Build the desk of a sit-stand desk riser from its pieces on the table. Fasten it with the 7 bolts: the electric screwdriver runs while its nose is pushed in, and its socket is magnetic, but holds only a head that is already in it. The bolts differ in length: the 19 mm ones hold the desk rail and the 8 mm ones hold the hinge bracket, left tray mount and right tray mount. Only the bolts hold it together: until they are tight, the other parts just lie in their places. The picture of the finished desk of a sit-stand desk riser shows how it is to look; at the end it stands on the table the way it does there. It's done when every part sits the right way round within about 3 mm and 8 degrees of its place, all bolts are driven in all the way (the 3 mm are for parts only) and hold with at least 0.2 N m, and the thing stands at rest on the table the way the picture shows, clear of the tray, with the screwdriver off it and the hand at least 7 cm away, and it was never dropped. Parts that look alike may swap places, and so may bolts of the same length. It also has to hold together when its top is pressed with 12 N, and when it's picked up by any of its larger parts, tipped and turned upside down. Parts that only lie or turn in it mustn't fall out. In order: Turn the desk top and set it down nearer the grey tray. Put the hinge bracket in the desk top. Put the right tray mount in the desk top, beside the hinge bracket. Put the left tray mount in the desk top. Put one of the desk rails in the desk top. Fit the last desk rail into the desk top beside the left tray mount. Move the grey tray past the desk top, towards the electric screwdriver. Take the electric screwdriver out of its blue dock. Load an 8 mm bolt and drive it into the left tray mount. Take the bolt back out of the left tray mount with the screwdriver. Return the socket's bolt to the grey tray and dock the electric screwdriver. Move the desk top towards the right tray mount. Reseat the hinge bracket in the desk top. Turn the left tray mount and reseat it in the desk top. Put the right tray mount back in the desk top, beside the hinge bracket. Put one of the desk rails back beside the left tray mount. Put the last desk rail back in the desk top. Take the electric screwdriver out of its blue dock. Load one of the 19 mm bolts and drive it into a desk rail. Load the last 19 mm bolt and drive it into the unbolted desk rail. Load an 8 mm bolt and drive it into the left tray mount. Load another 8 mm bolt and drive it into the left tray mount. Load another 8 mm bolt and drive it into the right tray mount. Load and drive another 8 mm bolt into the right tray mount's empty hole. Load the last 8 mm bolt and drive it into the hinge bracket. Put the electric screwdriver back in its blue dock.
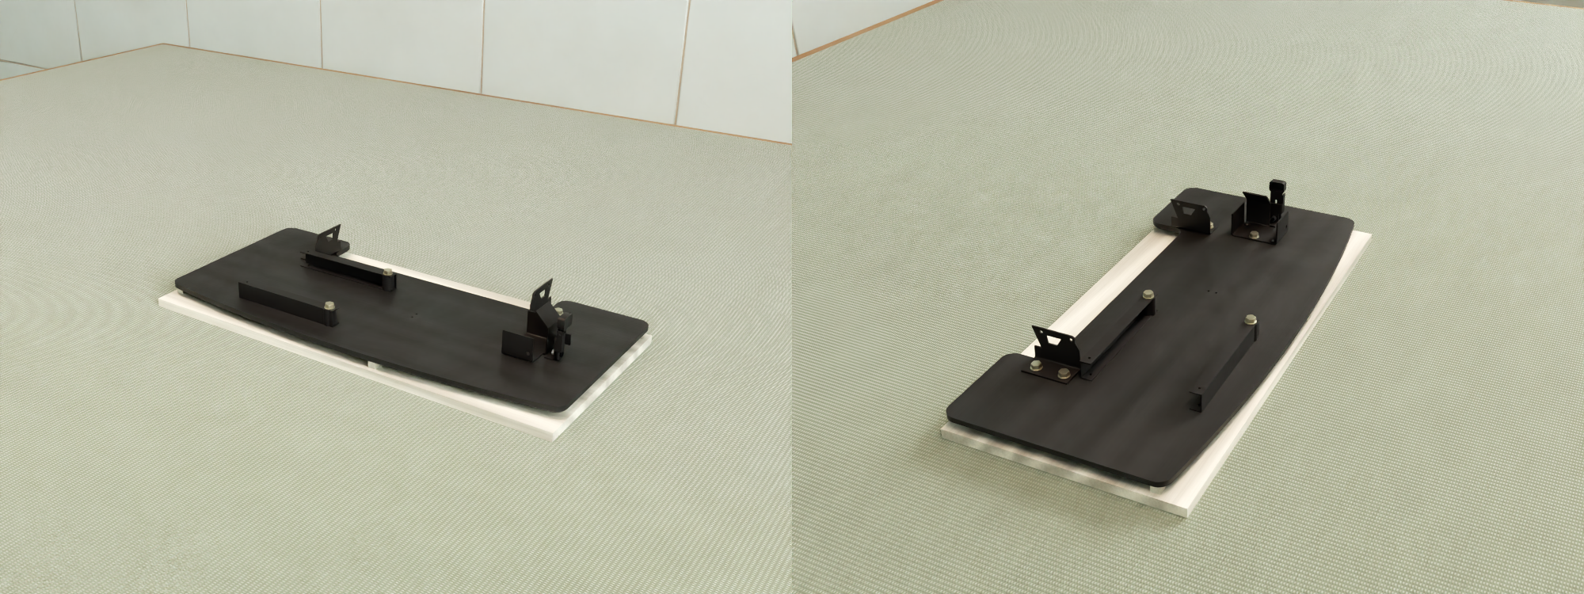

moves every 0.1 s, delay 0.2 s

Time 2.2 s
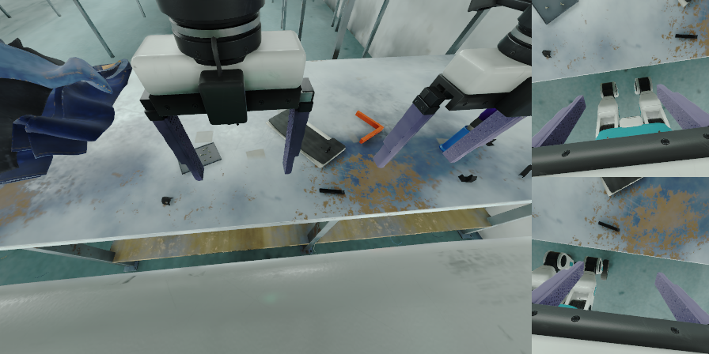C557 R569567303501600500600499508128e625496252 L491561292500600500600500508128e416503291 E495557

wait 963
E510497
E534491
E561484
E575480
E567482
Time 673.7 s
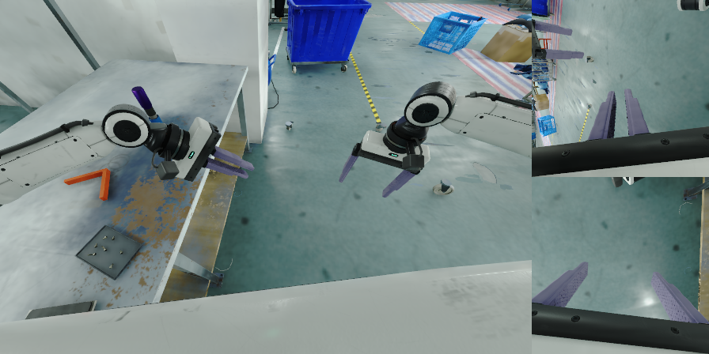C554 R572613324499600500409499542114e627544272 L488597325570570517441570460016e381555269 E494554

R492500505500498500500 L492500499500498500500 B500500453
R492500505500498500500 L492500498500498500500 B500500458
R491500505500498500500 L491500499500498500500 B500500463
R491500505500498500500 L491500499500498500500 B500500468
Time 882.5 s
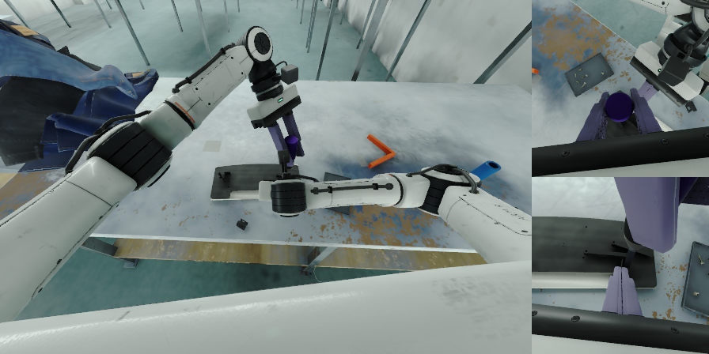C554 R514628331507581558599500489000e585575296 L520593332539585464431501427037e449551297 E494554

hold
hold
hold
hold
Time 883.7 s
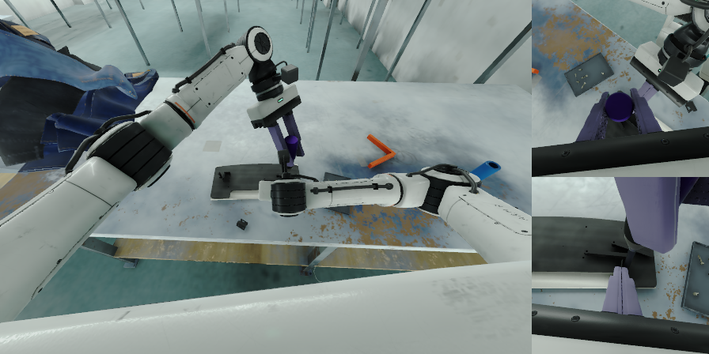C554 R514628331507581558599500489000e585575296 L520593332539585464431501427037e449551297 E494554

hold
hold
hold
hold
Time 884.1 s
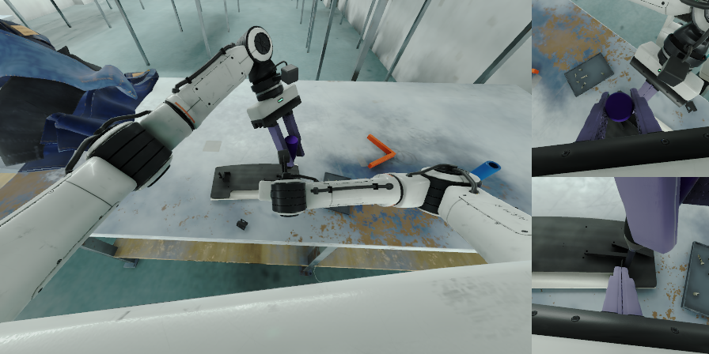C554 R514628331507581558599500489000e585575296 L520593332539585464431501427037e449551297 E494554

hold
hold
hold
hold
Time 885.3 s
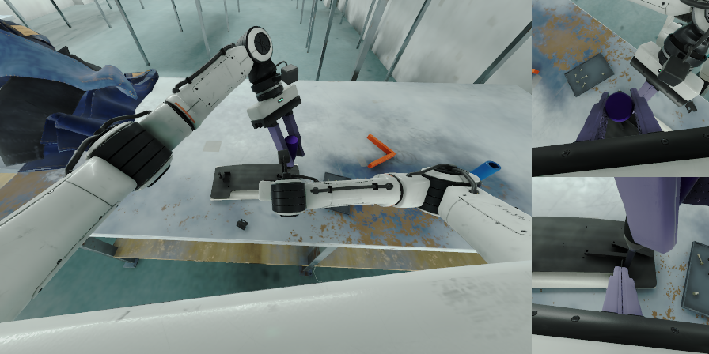C554 R514628331507581558599500489000e585575296 L520593332539585464431501427037e449552297 E494554

hold
hold
hold
hold
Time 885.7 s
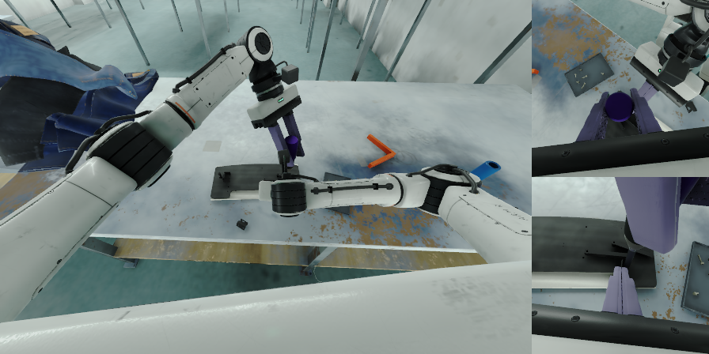C554 R514628331507581558599500489000e585575296 L520593332539585464431501427037e449551297 E494554

hold
hold
hold
hold
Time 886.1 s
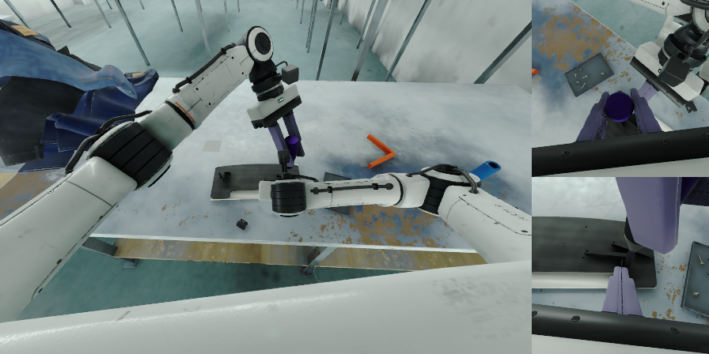C554 R514628331507581558599500489000e585575296 L520593332539585464431501427037e449551297 E494554

hold
hold
hold
hold
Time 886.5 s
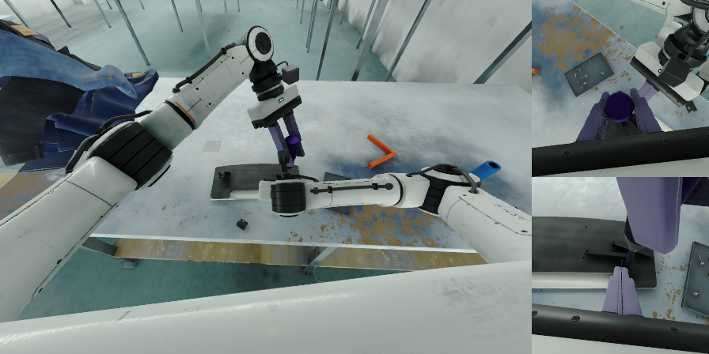C554 R514628331507581558599500489000e585575296 L520593332539585464431501427037e449551297 E494554

hold
hold
hold
hold
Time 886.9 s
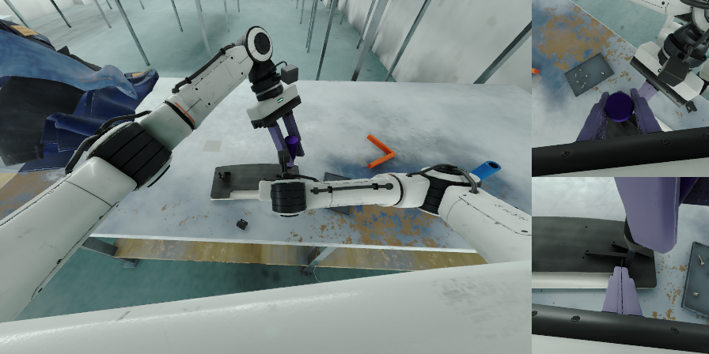C554 R514628331507581558599500489000e585575296 L520593332539585464431501427037e449552297 E494554

hold
hold
hold
hold
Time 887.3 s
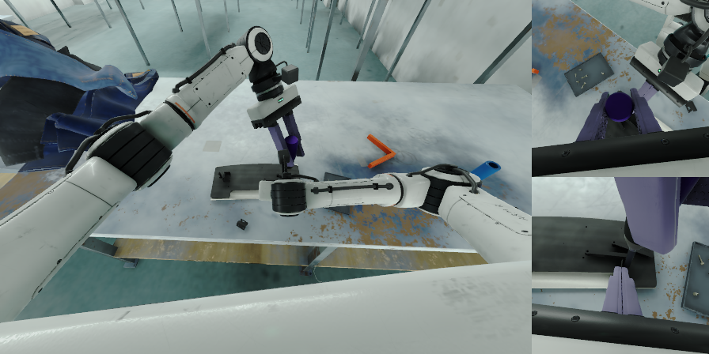C554 R514628331507581558599500489000e585575296 L520593332539585464431501427037e449552297 E494554

hold
hold
hold
hold
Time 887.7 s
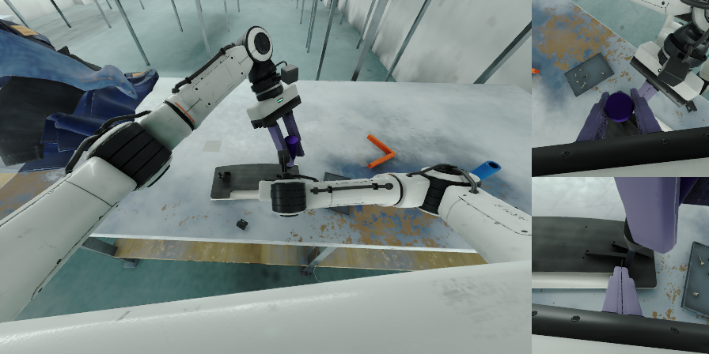C554 R514628331507581558599500489000e585575296 L520593332539585464431501427037e449552297 E494554

hold
hold
hold
hold
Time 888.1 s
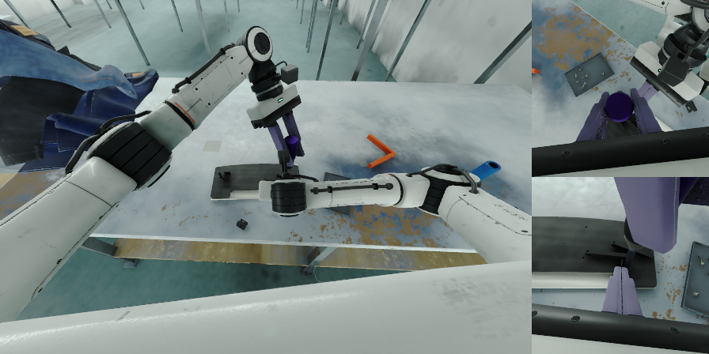C554 R514628331507581558599500489000e585575296 L520593332539585464431501427037e449552297 E494554

hold
hold
hold
hold
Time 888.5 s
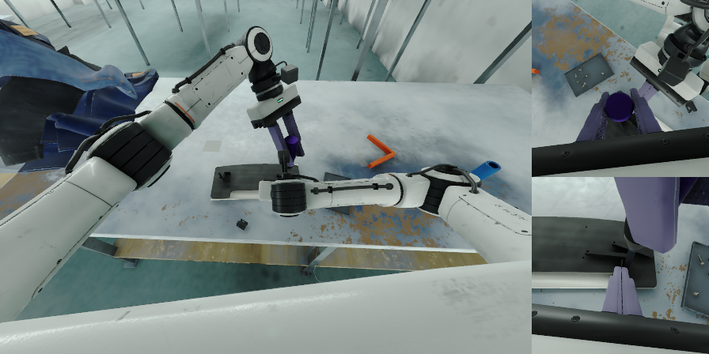C554 R514628331507581558599500489000e585575296 L520593332539585464431501427037e449552297 E494554

hold
hold
hold
hold
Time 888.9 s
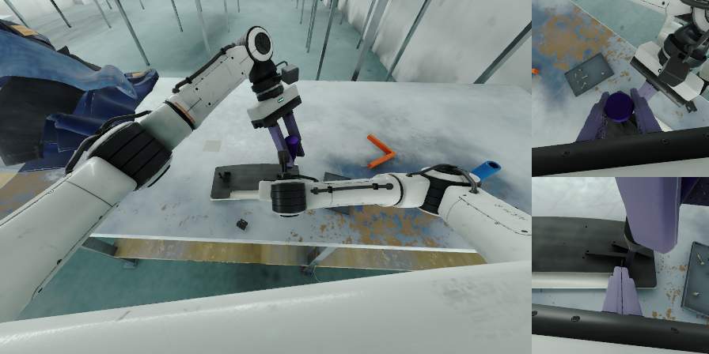C554 R514628331507581558599500489000e585575296 L520593332539585464431501427037e449552297 E494554

hold
hold
hold
hold
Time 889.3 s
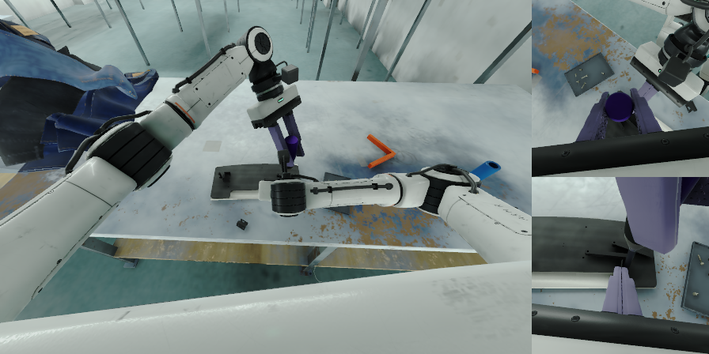C554 R514628331507581558599500489000e585575296 L520593332539585464431501427037e449552297 E494554

hold
hold
hold
hold
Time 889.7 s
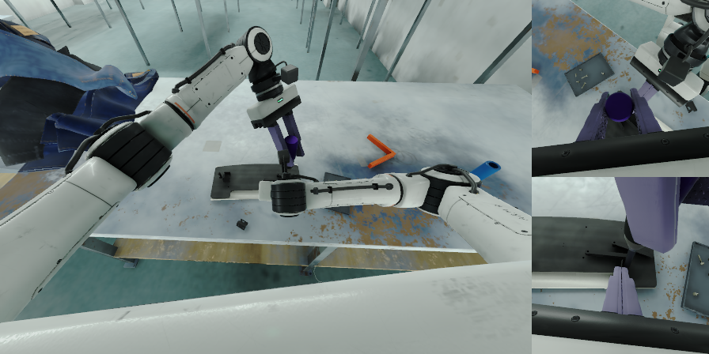C554 R514628331507581558599500489000e585575296 L520593332539585464431501427037e449552297 E494554

hold
hold
hold
hold
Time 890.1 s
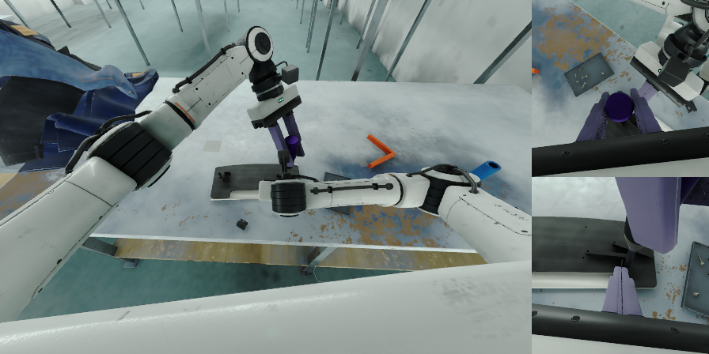C554 R514628331507581558599500489000e585575296 L520593332539585464431501427037e449552297 E494554

hold
hold
hold
hold
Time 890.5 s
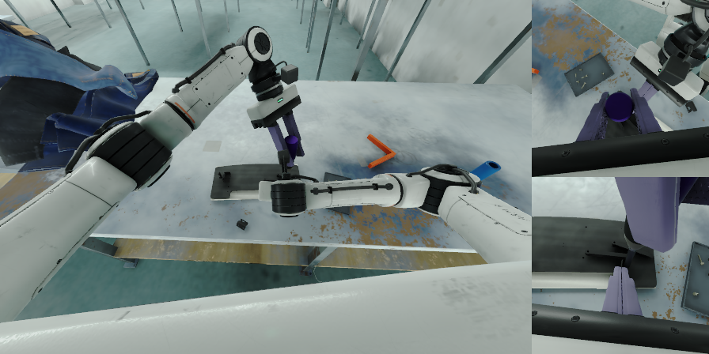C554 R514628331507581558599500489000e585575296 L520593332539585464431501427037e449552297 E494554

hold
hold
hold
hold
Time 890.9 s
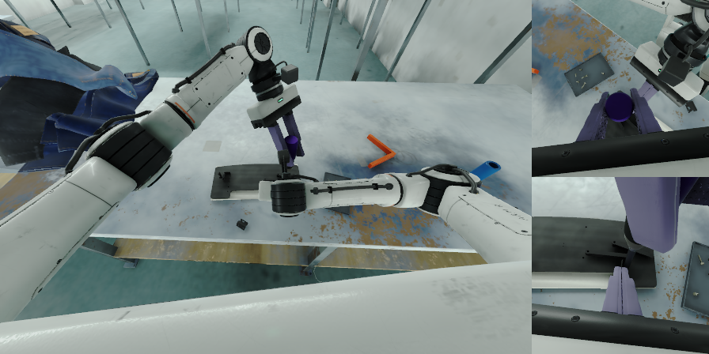C554 R514628331507581558599500489000e585575296 L520593332539585464431501427037e449552297 E494554

hold
hold
hold
hold
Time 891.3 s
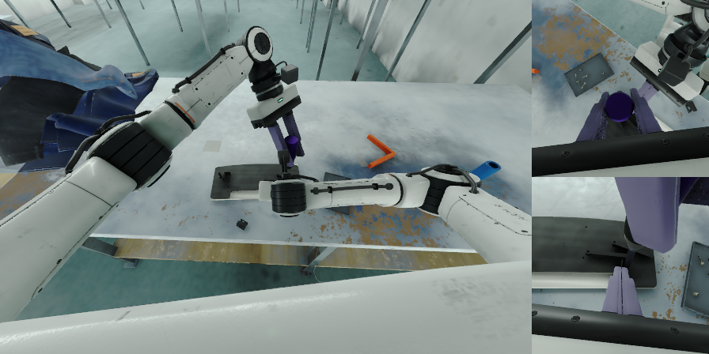C554 R514628331507581558599500489000e585575296 L520593332539585464431501427037e449552297 E494554

hold
hold
hold
hold
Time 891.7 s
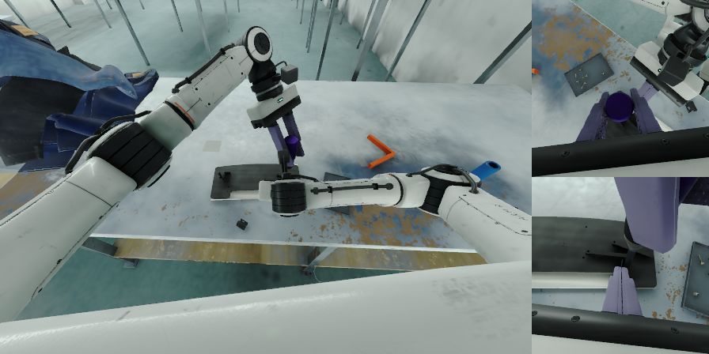C554 R514628331507581558599500489000e585575296 L520593332539585464431501427037e449552297 E494554

hold
hold
hold
hold
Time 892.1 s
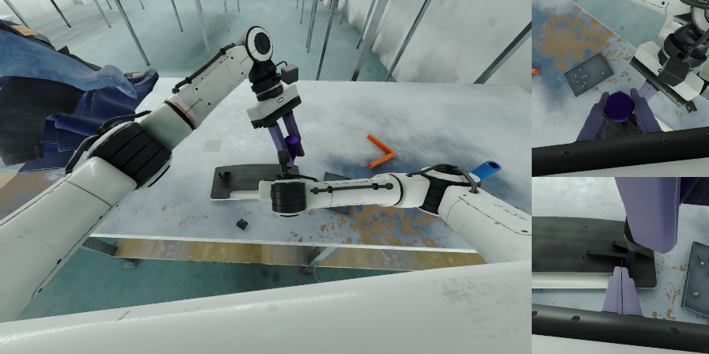C554 R514628331507581558599500489000e585575296 L520593332539585464431501427037e449552297 E494554

hold
hold
hold
hold
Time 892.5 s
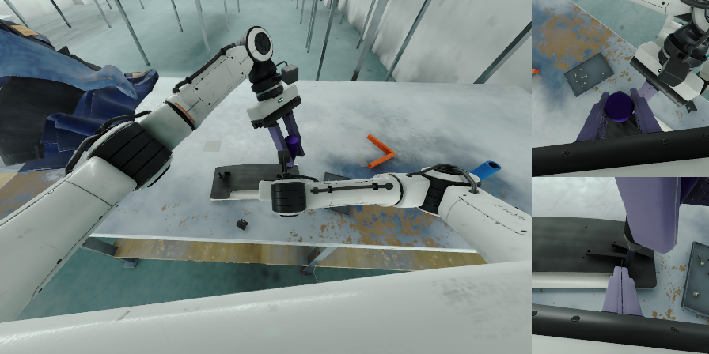C554 R514628331507581558599500489000e585575296 L520593332539585464431501427037e449552297 E494554

hold
hold
R500502501499498501500
R500502500499497501500
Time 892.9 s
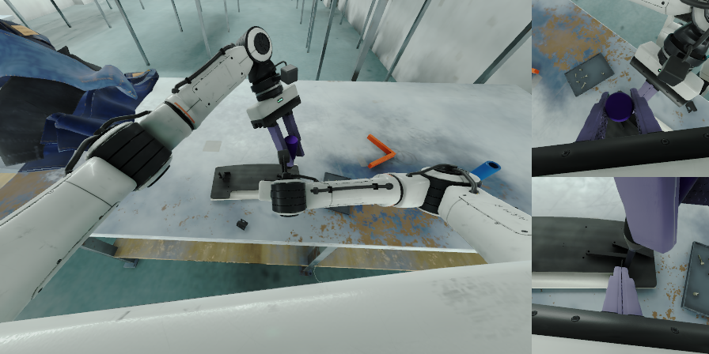C554 R514628331507581558599500489000e585575296 L520593332539585464431501427037e449552297 E494554

R500502500500497500500
R500502500500497500500
R501502501499496500500 L499501501
R501502501499496500500
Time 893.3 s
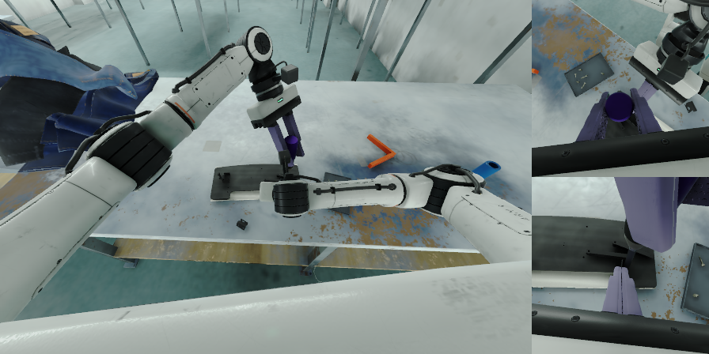C554 R514628331505581558600500492000e586575295 L520593332539585464431501427037e449552297 E494554

R501502501500497500500
R501502500500497500500
R501502501500496500500
R502502501500496500500
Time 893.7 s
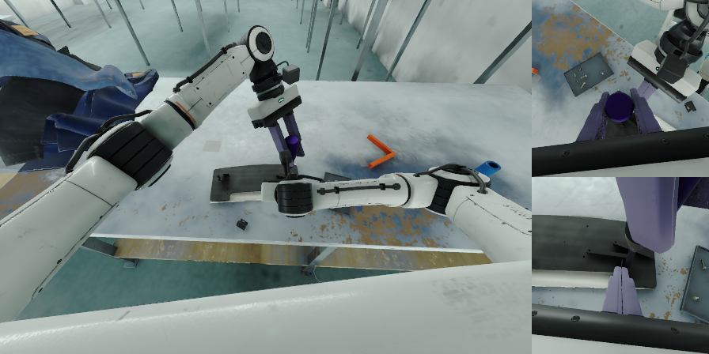C554 R514628331502581558600500496000e588574295 L520593332539585464431500427037e450551298 E494554

R502502500500496500500
hold
hold
R501502501
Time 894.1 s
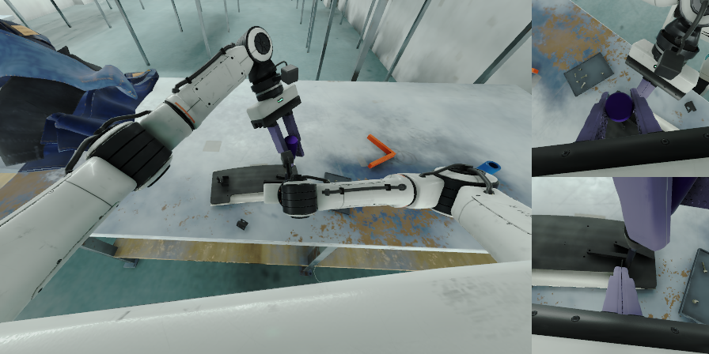C554 R514628330500581558600500500000e590573295 L520593332539585464431501427037e449552297 E494554

R501502501499499500500
hold
hold
hold
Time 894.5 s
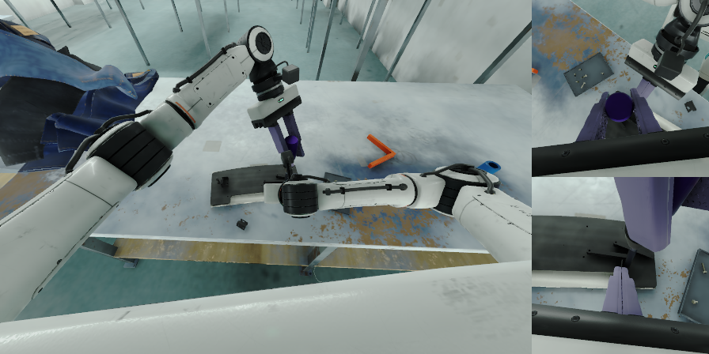C554 R514628330499581558600500501000e590573295 L520593332538585464431500427037e450551298 E494554

hold
hold
hold
hold
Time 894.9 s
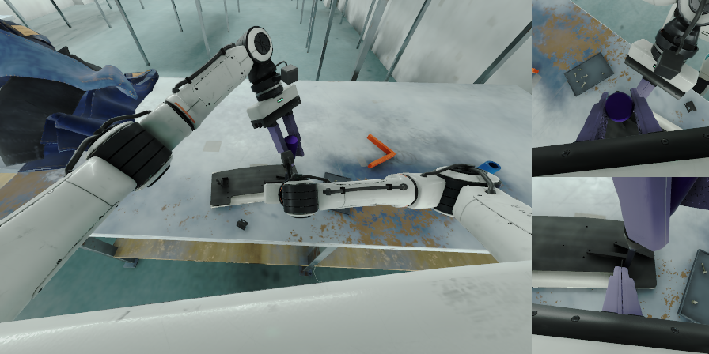C554 R515628330499581558600500501000e590573294 L520593332539585464431501427037e449552297 E494554

hold
hold
hold
hold
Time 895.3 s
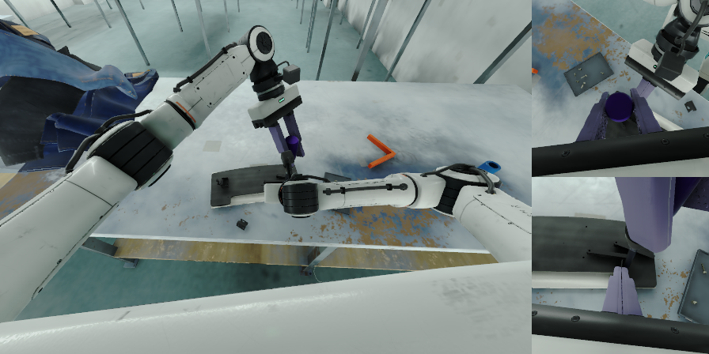C554 R515628331499581558600500501000e590573295 L520593332538585464431500427037e450551297 E494554

hold
hold
hold
hold
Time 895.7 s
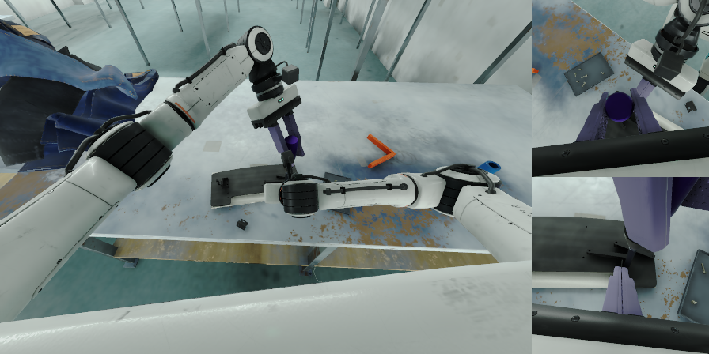C554 R515628331499581558600500501000e590573295 L520593332539585464431501427037e449551298 E494554

hold
hold
hold
hold
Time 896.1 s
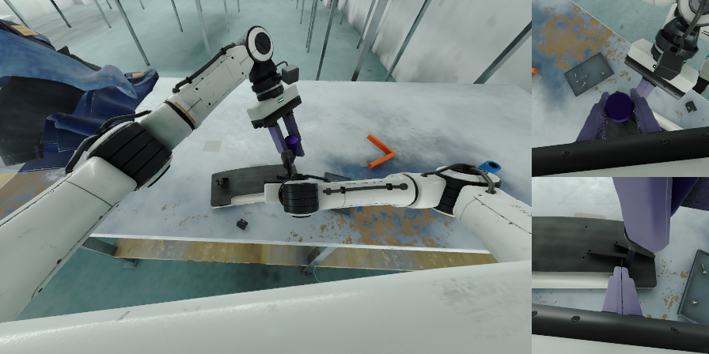C554 R515628331499582558600500501000e590573295 L520593332539585464431501427037e449551297 E494554

hold
hold
hold
hold
